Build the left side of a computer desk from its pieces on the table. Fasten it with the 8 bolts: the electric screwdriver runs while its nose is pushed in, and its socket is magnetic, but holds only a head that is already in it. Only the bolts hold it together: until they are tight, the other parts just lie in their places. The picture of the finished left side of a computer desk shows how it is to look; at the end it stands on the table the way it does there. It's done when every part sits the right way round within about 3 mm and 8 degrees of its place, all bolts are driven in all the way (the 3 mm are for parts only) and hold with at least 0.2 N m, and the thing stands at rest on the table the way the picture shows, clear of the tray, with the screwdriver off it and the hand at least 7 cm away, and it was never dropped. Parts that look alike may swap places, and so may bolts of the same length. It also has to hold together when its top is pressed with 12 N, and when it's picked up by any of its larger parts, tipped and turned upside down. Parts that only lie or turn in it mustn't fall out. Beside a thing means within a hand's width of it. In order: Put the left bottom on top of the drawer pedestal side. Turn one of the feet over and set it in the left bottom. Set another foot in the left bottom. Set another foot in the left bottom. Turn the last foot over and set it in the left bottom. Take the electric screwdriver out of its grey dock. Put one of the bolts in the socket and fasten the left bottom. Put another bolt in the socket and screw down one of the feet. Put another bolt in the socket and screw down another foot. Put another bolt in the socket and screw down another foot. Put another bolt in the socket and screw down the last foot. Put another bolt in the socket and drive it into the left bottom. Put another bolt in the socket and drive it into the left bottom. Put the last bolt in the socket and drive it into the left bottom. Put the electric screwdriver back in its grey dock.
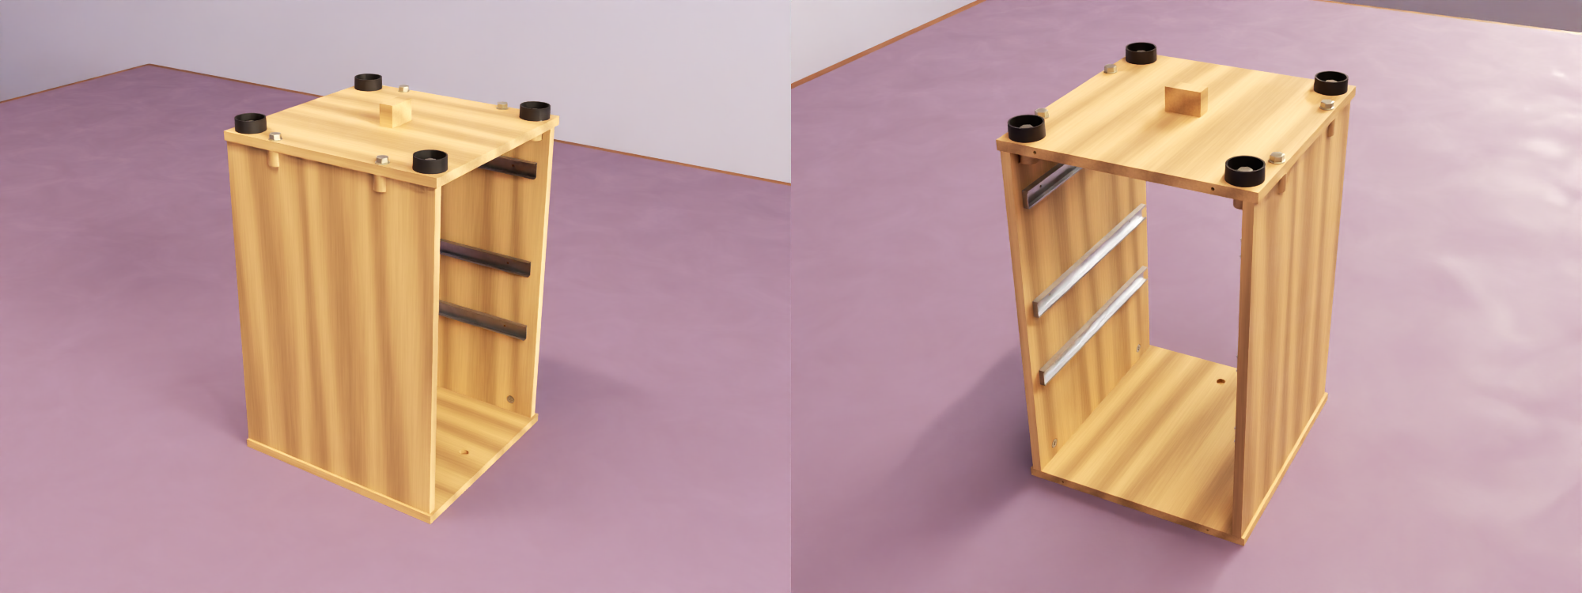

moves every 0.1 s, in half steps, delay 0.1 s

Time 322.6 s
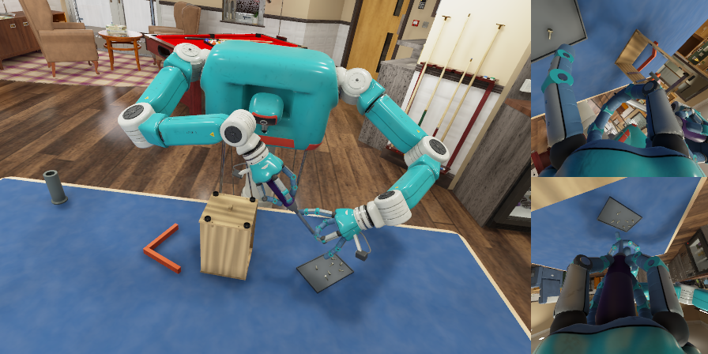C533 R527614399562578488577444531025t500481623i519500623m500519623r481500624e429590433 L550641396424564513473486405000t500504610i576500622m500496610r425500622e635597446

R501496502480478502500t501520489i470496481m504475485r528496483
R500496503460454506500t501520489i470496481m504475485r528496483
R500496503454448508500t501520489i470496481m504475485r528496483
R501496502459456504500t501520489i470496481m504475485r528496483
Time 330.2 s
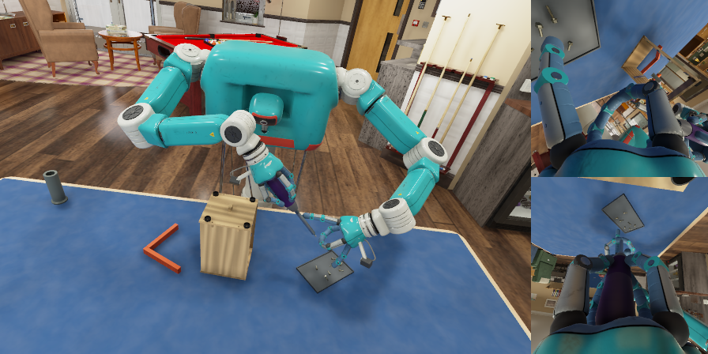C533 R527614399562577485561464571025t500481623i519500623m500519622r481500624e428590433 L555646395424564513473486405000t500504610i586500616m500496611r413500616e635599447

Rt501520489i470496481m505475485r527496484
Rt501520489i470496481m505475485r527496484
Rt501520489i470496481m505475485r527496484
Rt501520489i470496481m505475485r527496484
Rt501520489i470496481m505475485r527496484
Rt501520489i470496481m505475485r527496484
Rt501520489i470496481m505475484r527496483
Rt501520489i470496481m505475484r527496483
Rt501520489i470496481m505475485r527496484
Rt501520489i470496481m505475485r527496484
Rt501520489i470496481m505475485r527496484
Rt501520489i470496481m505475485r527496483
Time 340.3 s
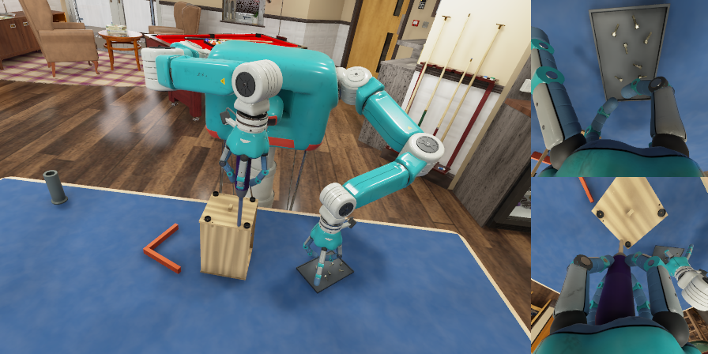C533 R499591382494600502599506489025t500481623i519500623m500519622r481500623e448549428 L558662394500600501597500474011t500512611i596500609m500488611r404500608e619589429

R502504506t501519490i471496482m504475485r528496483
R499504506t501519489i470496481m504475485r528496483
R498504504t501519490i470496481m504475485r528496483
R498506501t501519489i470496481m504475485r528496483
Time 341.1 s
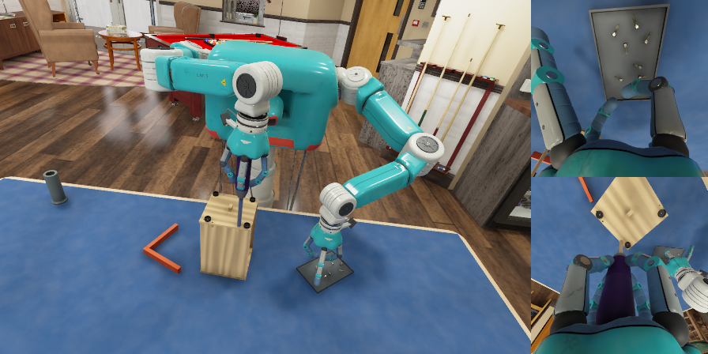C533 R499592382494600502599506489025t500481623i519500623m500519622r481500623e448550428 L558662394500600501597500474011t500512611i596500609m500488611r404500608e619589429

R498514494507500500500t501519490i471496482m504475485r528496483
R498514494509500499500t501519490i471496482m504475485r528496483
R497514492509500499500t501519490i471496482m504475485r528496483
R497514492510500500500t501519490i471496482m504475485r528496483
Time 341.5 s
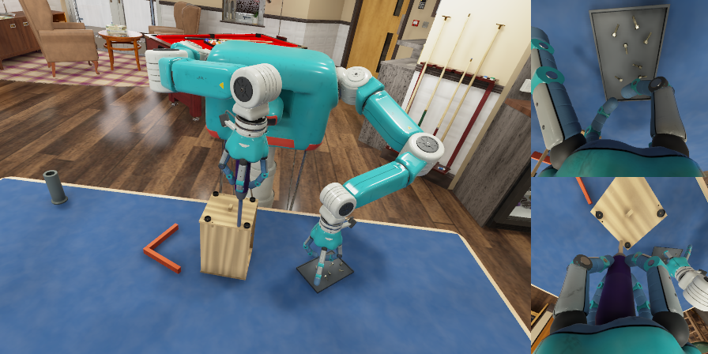C533 R499592381495600506599506489025t500481623i519500623m500519622r481500623e451550428 L558662395500600501597500474011t500512611i596500609m500488611r404500608e619589429

R498514494508500501500t501519490i471496482m504475485r528496483
R498514494508500501500t501519490i471496482m504475485r528496483
R499516496t501519490i471496482m504475485r528496483
Rt501519490i471496482m504475485r528496483
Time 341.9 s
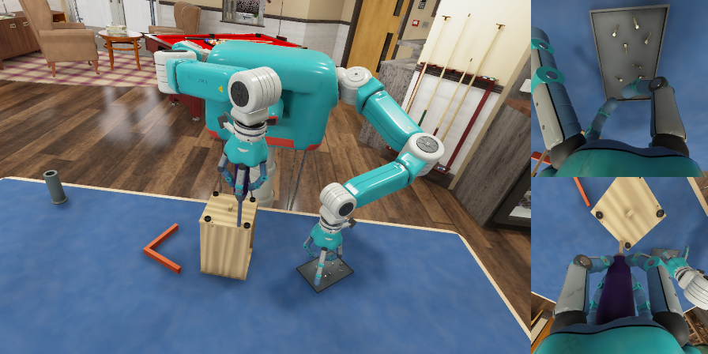C533 R499592379495599511599506489025t500481623i519500623m500519622r481500623e456550428 L558662395500600501597500474011t500512611i596500609m500488611r404500608e619589429

R498516501503500500500t501519490i471496482m504475485r528496483
Rt501519490i471496482m504475485r528496483
Rt501519490i471496482m504475485r528496483
Rt501519490i471496482m504475485r528496483
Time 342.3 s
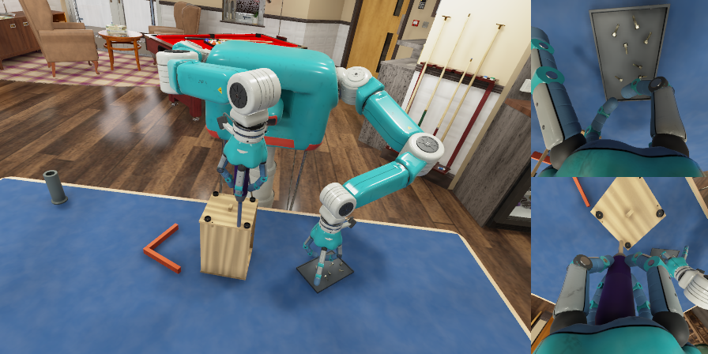C533 R498593379495599512599506489025t500481623i519500623m500519622r481500623e456550428 L558662395500600501597500474011t500512611i596500609m500488611r404500608e619589429

Rt501519490i471496482m504475485r528496483
Rt501519490i471496482m504475485r528496483
Rt501519490i471496482m504475485r528496483
Rt501519490i471496482m504475485r528496483
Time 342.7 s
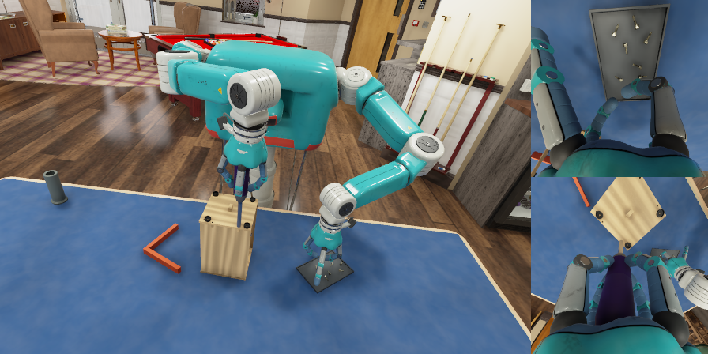C533 R498593379495599512599506489025t500481623i519500623m500519622r481500623e456550428 L558662395500600501597500474011t500512611i596500609m500488611r404500608e619589429

Rt501519490i471496482m504475485r528496483
Rt501519490i471496483m504475486r528496483
Rt501519490i471496483m504475486r528496483
Rt501519490i471496482m504475485r528496483
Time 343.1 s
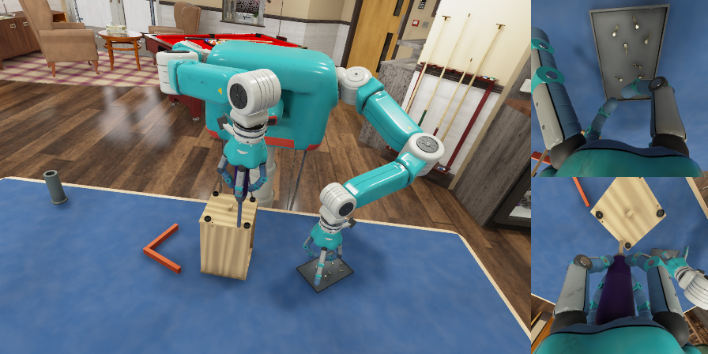C533 R498593379495599512599506489025t500481623i519500623m500519622r481500623e456550428 L558662394500600501597500474011t500512611i596500609m500488611r404500608e619589429

Rt501519490i471496482m504475485r528496483
Ri471496482m504475485r528496482
Ri471496482m504475485r528496482
Rt501519489i471496482m504475485r529496482
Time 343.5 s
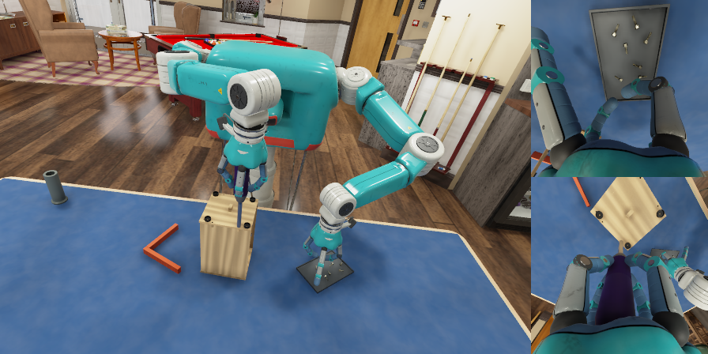C533 R498593379495599512599506490025t500481623i519500623m500519622r481500623e456550428 L558662394500600501597500474011t500512611i596500609m500488611r404500608e619589429

Ri471496482m504475485r528496483
Ri471496482m504475485r528496483
Rt501519490i471496482m504475485r528496483
Rt501519490i471496482m504475485r528496483
Rt501519490i471496482m504475485r528496483
Rt501519490i471496482m504475485r528496483
Rt501519490i471496482m504475485r528496483
Rt501519490i471496482m504475485r528496483
Rt501519490i471496482m504475485r528496483
Rt501519490i471496482m504475485r528496483
Rt501519490i471496482m504475485r528496483
Rt501519490i471496482m504475485r528496483
Rt501519490i471496482m504475485r528496483
Rt501519490i471496482m504475485r528496483
Rt501519490i471496482m504475485r528496483
Rt501519490i471496482m504475485r528496483
Rt501519490i471496482m504475485r528496483
Rt501519490i471496482m504475485r528496483
Rt501519490i471496482m504475485r528496483
Rt501519490i471496482m504475485r528496483
Rt501519490i471496482m504475485r528496483
Rt501519490i471496482m504475485r528496483
Rt501519490i471496482m504475485r528496483
Rt501519490i471496482m504475485r528496483
Rt501519490i471496482m504475485r528496483
Rt501519490i471496482m504475485r528496483
Rt501519490i471496482m504475485r528496483
Rt501519490i471496482m504475485r528496483
Rt501519490i471496482m504475485r528496483
Rt501519490i471496482m504475485r528496483
Rt501519490i471496482m504475485r528496483
Rt501519490i471496482m504475485r528496483
Rt501519490i471496482m504475485r529496483
Rt501519490i471496482m504475485r529496483
Rt501519490i471496482m504475485r528496483
Rt501519490i471496482m504475485r528496483
Rt501519490i471496482m504475485r529496483
Rt501519490i471496482m504475485r529496483
R500510503498500501500t501519490i471496482m504475485r529496483
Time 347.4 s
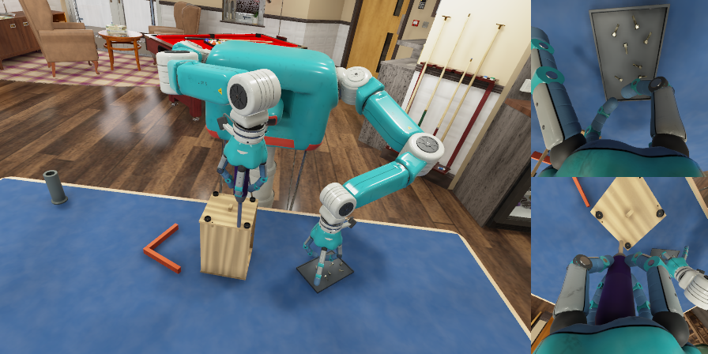C533 R498593379495599512599506489025t500481622i519500623m500519622r481500623e456551428 L558662394500600501597500474011t500512611i596500609m500488611r404500608e619589429

R499506506t501519490i471496482m504475485r529496483
R496502508496500498500t501519490i471496482m504475485r528496483
R491498509494500495500t501520489i471496482m504475485r529496483
R479498508495500486500t501520489i471496482m504475485r529496482e433504496
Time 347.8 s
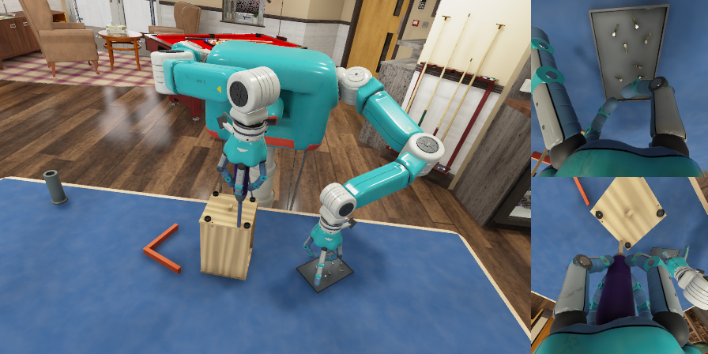C533 R498592380497600508599504489025t500481623i519500623m500519622r481500623e450551428 L558662394500600501597500474011t500512611i596500609m500488611r404500608e619589429

R466500507495502476500t501520489i471496482m504475485r529496482 Le500500500
R456502504498502470500t501520489i471496482m504475485r529496482e402524503
R451508500502500464500t501520489i471496482m504475485r529496483 Le502506499
R452508497503500463500t501521488i471496482m504475485r529496482e416534513
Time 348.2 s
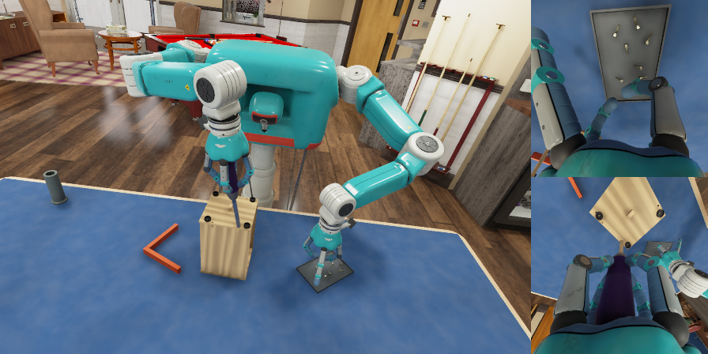C533 R490593380519598506598482489025t500481623i519500623m500519622r481500623e431555428 L558662394500600500597500474011t500512611i596500609m500488611r404500608e618588429

R454514498506502464500i471496482m504475485r529496482 Le502508499
R464508498505500472500i471496482m504475485r529496483e448528513
R474506498504500482500t501520489i471496482m504475485r529496482
R487496499503500490500t501520489i471496482m504475485r529496482
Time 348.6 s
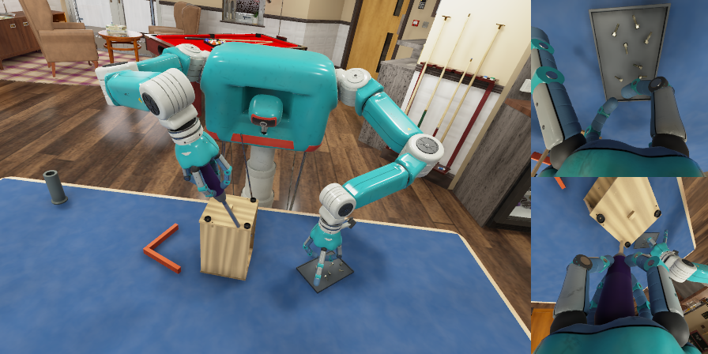C533 R483595380538592509592463488025t500481622i519500623m500519622r481500623e421561430 L558662394500600501597500474011t500512611i596500609m500488611r404500608e619589429

R494488502t501520489i471496482m504475485r529496482
R495478503t501520489i471496482m504475485r529496482
R492468503t501520489i471496482m504475485r529496482
R479458508498500501500t501520489i471496482m503475485r529496482
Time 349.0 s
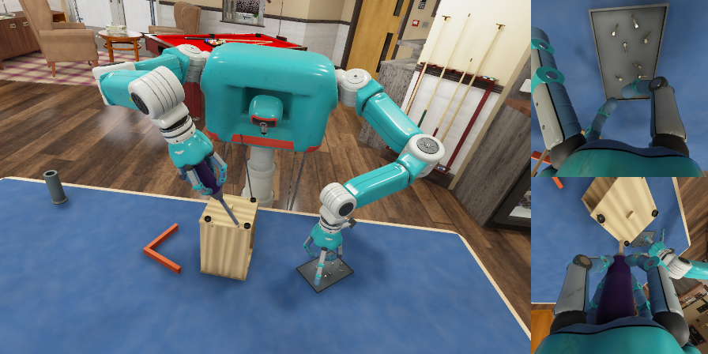C533 R481592380541591510591461487025t500480623i519500623m500519622r481500623e418561431 L558662394500600501597500474011t500512611i596500609m500488611r404500608e619589428

R463450517498500504500t501520489i471496482m503475485r529496482
R451452525496500512500t501520489i471496482m503475485r529496482
R448458527495500523500t501520489i471496482m503475485r529496482
R454472525493500535500t501520489i471496482m503475485r529496482
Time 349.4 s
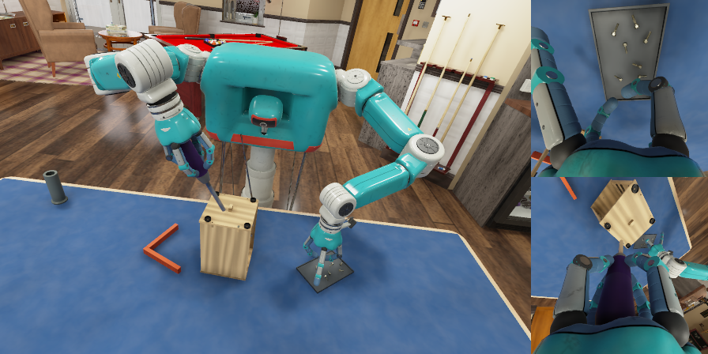C533 R473584383535593508593467488025t500481623i519500623m500519622r481500623e414557433 L558662394500600501597500474011t500512611i596500609m500488611r404500608e619589428

R461486525490500544500t501520489i471496482m503475485r529496482
R457494526490500541500t501520489i471496482m503475485r529496482e485462513
R444496532491500533500t501520489i471496482m503475485r529496482e467458523
R427496539495500521500t501520489i471496482m503475485r529496482
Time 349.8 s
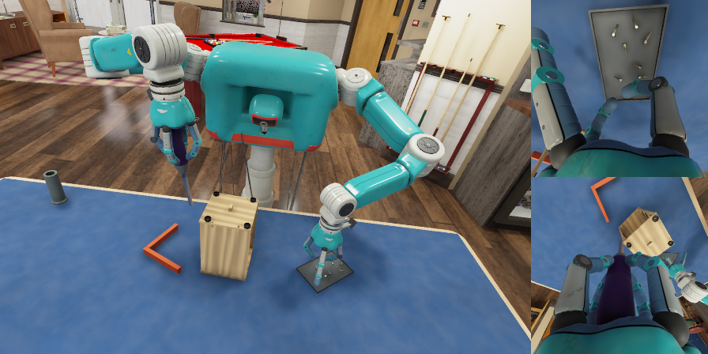C533 R461582389504600501599496489025t500481623i519500623m500519622r481500623e408546437 L558662394500600501597500474011t500512611i596500609m500488611r404500608e619589429

R414494544t501520489i471496482m503475485r529496482e429488548
R407490546t501520489i471496482m503475485r529496482
R405490550t501520489i471496482m503475485r529496482
R409490547t501520489i471496482m503475485r529496482
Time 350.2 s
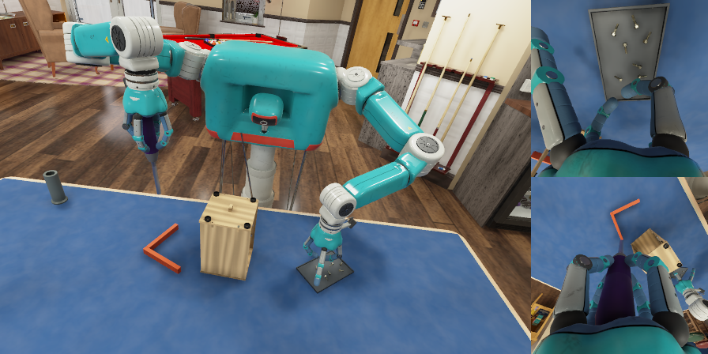C533 R441581398500600500599500489025t500481623i519500623m500519622r481500623e392545449 L558662394500600501597500474011t500512611i596500609m500488611r404500608e619589429

R414490544t501520489i471496482m503475485r529496482
R431492537t501520489i471496482m503475485r529496482
R455492527t501520489i471496482m503475485r529496482
R476492515t501520489i471496482m503475485r529496482
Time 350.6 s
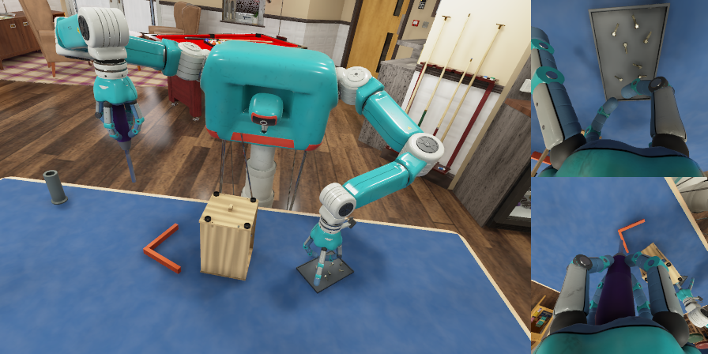C533 R426581406500600500599500489025t500481623i519500623m500519622r481500623e382545461 L558662394500600501597500474011t500512611i596500609m500488611r404500608e619589429

Rt501520489i471496482m503475485r529496482
Rt501520489i471496482m503475485r529496482
Rt501520489i471496482m503475485r529496482
Ri471496482m503475485r529496482
Ri471496482m503475485r529496482
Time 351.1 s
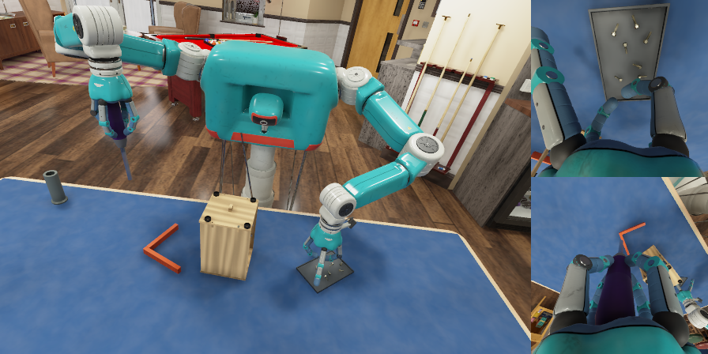C533 R425580406500600500599500489025t500481623i519500623m500519622r481500623e381545462 L558662394500600501597500474011t500512611i596500609m500488611r404500608e619589429

Ri471496482m503475485r529496482
Ri471496482m503475485r529496482
Ri471496482m503475485r529496482
Ri471496482m503475485r529496482
Ri471496482m503475485r529496482
Ri471496482m503475485r529496482
Ri471496482m503475485r529496482
Ri471496482m503475485r529496482
Ri471496482m503475485r529496482
Ri471496482m503475485r529496482
Ri471496482m503475485r529496482
Ri471496482m503475485r529496482
Ri471496482m503475485r529496482
Ri471496482m503475485r529496482
Ri471496482m503475485r529496482
Ri471496482m503475485r529496482
Ri471496482m503475485r529496482
Ri471496482m503475485r529496482
Ri471496482m503475485r529496482
Ri471496482m503475485r529496482
Ri471496482m503475485r529496482
Ri471496482m503475485r529496482
Ri471496482m503475485r529496482
Ri471496482m503475485r529496482
Ri471496482m503475485r529496482
Ri471496482m503475485r529496482
Ri471496482m503475485r529496482
Ri471496482m503475485r529496482
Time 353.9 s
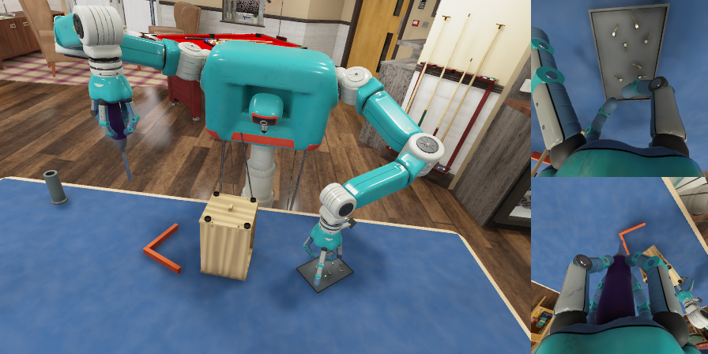C533 R425580406500600500599500489025t500481623i519500623m500519622r481500623e382545461 L558662394500600501597500474011t500512611i596500609m500488611r404500608e619589429

Ri471496482m503475485r529496482
Ri471496482m503475485r529496482
Ri471496482m503475485r529496482
Ri471496482m503475485r529496482
Ri471496482m503475485r529496482
Ri471496482m503475485r529496482
Ri471496482m503475485r529496482
Ri471496482m503475485r529496482
Ri471496482m503475485r529496482
Ri471496482m503475485r529496482
Ri471496482m503475485r529496482
Ri471496482m503475485r529496482
Ri471496482m503475485r529496482
Ri471496482m503475485r529496482 L501498502
Ri471496482m503475485r529496482 L501506502
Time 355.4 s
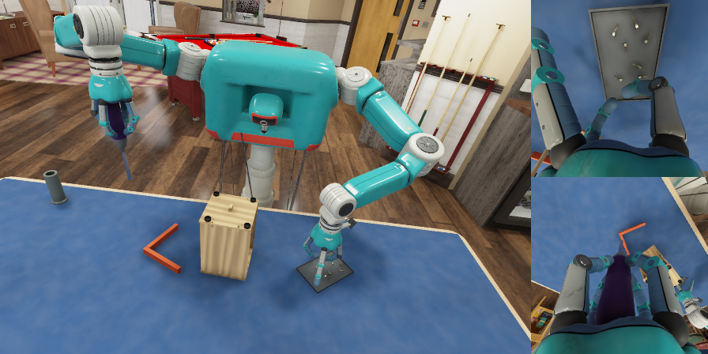C533 R425580406500600500599500489025t500481623i519500623m500519622r481500623e382545461 L558662394500600501597500474011t500512611i596500609m500488611r404500608e619589429

Ri471496482m503475485r530496482 L502518503
Ri471496482m503475485r530496482 L502532506
Ri471496482m503475485r530496482 L502540506
Ri470496481m503475485r530496481 L502540503
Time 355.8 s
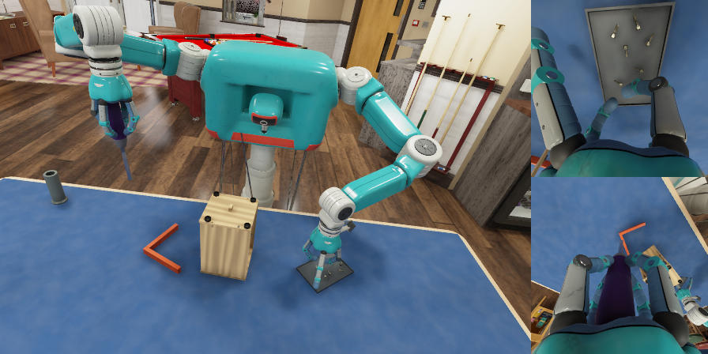C533 R425580406500600500599500489025t500481623i519500623m500519622r481500623e382545461 L559668395500600501597500474011t500512611i596500609m500488611r404500608e618593430

Ri470496481m503475485r530496481 L501530502
Ri471496482m503475485r530496481 L501516502
Ri471496482m503475485r530496481 L501508502
Ri471496482m502475485r530496481 L501500502497498500500
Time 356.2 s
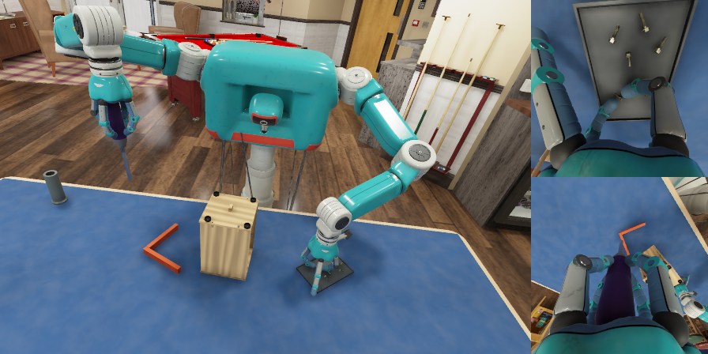C533 R425580406500600500599500489025t500481623i519500623m500519622r481500623e382545461 L559674395500600501597500474011t500512611i596500609m500488611r404500608e616595430

Ri471496481m502475485r530496481
Ri471496481m502475485r530496481 L501498502500500500500
Ri471496481m502475485r530496481
Ri471496482m502475485r530496481 Lm500499501
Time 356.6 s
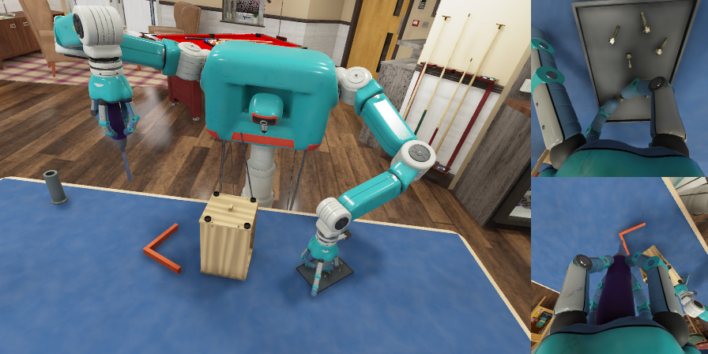C533 R425580406500600500599500489025t500481623i519500623m500519622r481500623e382545461 L559675395500600500597500474011t500512611i596500609m500488611r404500608e617595430

Ri471496482m502475485r530496481 Lt500501501
Ri471496481m502475485r530496481
Ri471496481m502475485r530496481
Ri471496481m502475485r530496481 Lm500498501
Ri471496482m502475485r530496481 Lt500496501m500504501
Ri471496482m502475485r530496481
Ri471496481m502475485r530496481 Lt500495500m500505500
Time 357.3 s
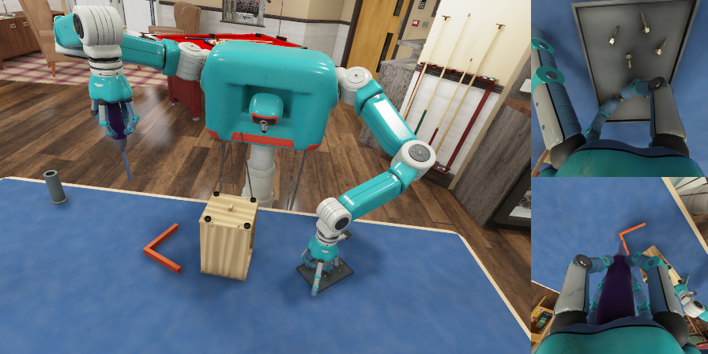C533 R425580406500600500599500489025t500481623i519500623m500519622r481500623e382545461 L559674395500600500597500474006t500509611i596500609m500490611r404500608e617595430

Ri471496481m502475485r530496481 Lt500495500m500505500
Ri471496481m502475485r530496481 Lt500495500m500505500
Ri471496482m502475485r530496481 L500498503t500499500m500501500
Ri471496482m502475485r530496481 Lt500499498i499500501m500503497r502500502
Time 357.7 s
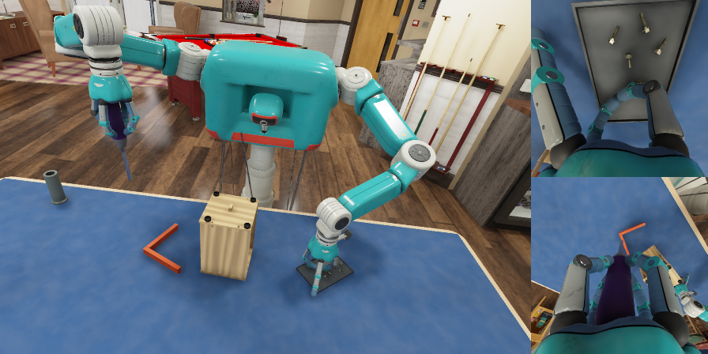C533 R425580406500600500599500489025t500481623i519500623m500519622r481500623e382545461 L559674395500600500597500474000t500505611i596500609m500494612r404500608e617595430

Ri471496481m502475485r530496481 Lt500498497i495500504m500505496r505500504
Ri471496481m502475485r530496481
Ri471496481m502475485r530496481 Lt500497498i495500504r505500504
Ri471496482m502475485r530496481 Li495500504r505500504
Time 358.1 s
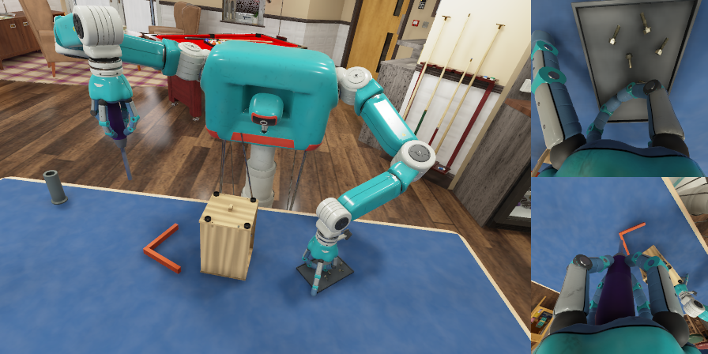C533 R425580406500600500599500489025t500481623i519500623m500519622r481500623e382545461 L559675395500600500597500474000t500506610i591500612m500494610r409500612e617595430

Ri471496482m502475485r530496481 Li495500504r505500504
Ri471496481m502475485r530496481 Li494500504r506500504
Ri471496481m502475485r530496481
Ri471496481m502475485r530496481 Li495500503r505500504
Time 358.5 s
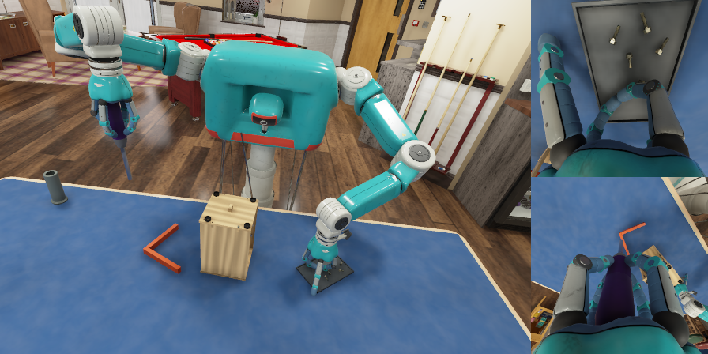C533 R425580406500600500599500489025t500481623i519500623m500519622r481500623e382545461 L559674395500600500597500474000t500505610i588500615m500494610r412500615e617595430

Ri471496482m502475485r530496481 Li494500504r506500504
Ri471496482m502475485r530496481
Ri471496481m502475485r530496481 Lr503500502
Ri471496481m502475485r530496481 Lt500497499i495500503r503500502
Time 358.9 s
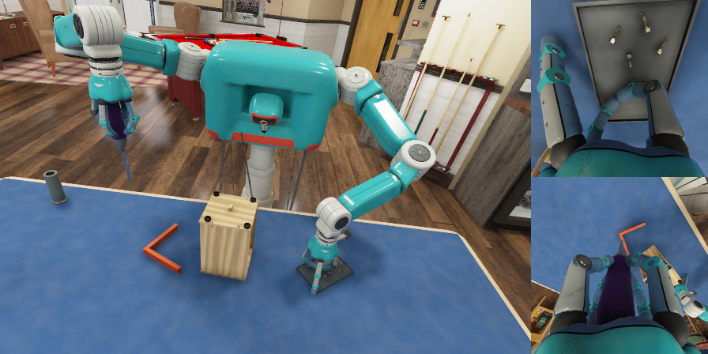C533 R425580406500600500599500489025t500481623i519500623m500519622r481500623e382545461 L559674395500600500597500474000t500505610i587500616m500494610r413500616e617595430

Ri471496482m502475485r530496481 Li496500503r504500502
Ri471496482m502475485r530496481 Lr504500502
Ri471496482m502475485r530496481 Li496500502r504500503
Ri471496481m502475485r530496481 Li499500500r506500503
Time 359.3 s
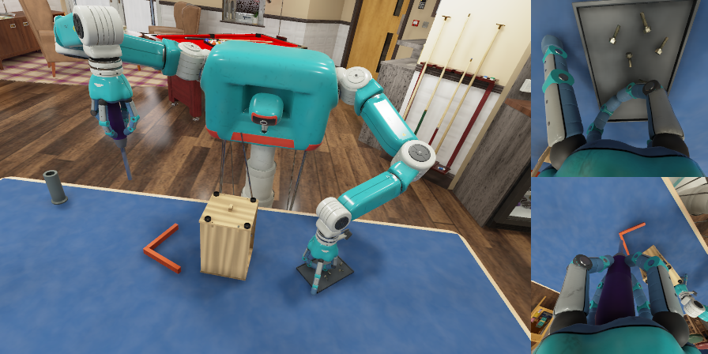C533 R425580406500600500599500489025t500481623i519500623m500519622r481500623e382545461 L559674395500600500597500474000t500505611i587500616m500494611r413500616e617595430

Ri471496481m502475485r530496481
Ri471496482m502475485r530496481 Li496500503r503500502
Ri471496482m502475485r530496481 Li494500503m500505496r506500503
Ri471496482m502475485r530496481
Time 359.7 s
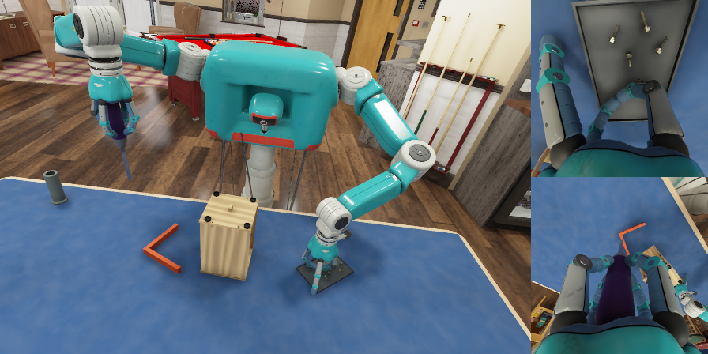C533 R425580406500600500599500489025t500481623i519500623m500519622r481500623e382545461 L559674395500600500597500474000t500505611i587500616m500494611r414500616e617595430

Ri471496481m502475485r530496481 Li497500502
Ri471496481m502475485r530496481 Li494500503
Ri471496482m502475485r530496481 Lr504500503
Ri471496482m502475485r530496481
Ri471496482m502475485r530496481
Ri471496481m502475485r530496481 Li496500503r506500503
